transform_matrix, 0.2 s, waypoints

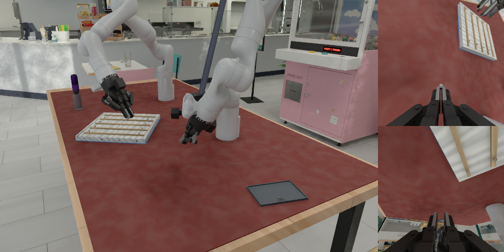R 460 240 147, -27 57 -77, -91 -42 0, 12. L 324 461 97, 16 -59 -79, -45 -76 47, 2. Camera 730 1251 489, -44 -82 -36, -88 47 0
right matrix: 0.327 -0.905 -0.271 0.460 -0.700 -0.424 0.574 0.240 -0.635 0.002 -0.773 0.147; gripper: 0.012
left matrix: 0.878 -0.453 0.155 0.324 -0.285 -0.756 -0.590 0.461 0.384 0.473 -0.793 0.097; gripper: 0.002

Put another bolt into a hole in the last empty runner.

right matrix: 0.324 -0.906 -0.274 0.456 -0.693 -0.424 0.583 0.266 -0.644 0.001 -0.765 0.143
left matrix: 0.738 -0.641 0.213 0.350 -0.400 -0.669 -0.626 0.426 0.543 0.377 -0.750 0.100; gripper: 0.000
